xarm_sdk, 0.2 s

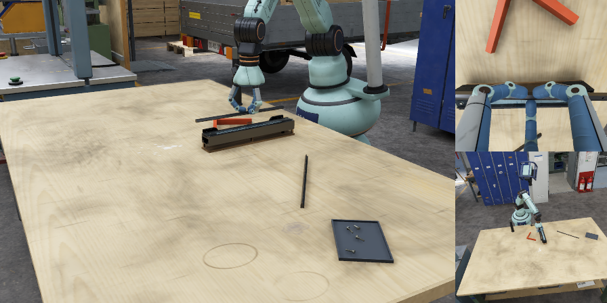R 435 253 79, 1 0 -100, -88 47 -1, 13, tips 0 -15 132, 11 5 132, -14 8 133. Base. Camera 1154 1549 489, -42 -84 -34, -89 45 -1
arm.set_servo_cartesian([434.7, 252.6, 78.5, -179.5, 0.4, -118.1])
arm.set_gripper_position(80)
arm.move_thumb(0.0, -14.9, 131.7)
arm.move_index(11.5, 5.2, 131.7)
arm.move_middle(-14.5, 8.1, 133.0)
base.move(0.0, 0.0, 0.0)

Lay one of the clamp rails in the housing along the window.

arm.set_servo_cartesian([431.4, 272.2, 75.5, -180.0, 0.6, -116.1])
arm.set_gripper_position(3)
arm.move_thumb(0.0, -13.7, 131.0)
arm.move_index(8.8, 5.4, 130.5)
arm.move_middle(-9.5, 4.8, 130.0)
base.move(0.0, 0.1, 0.0)
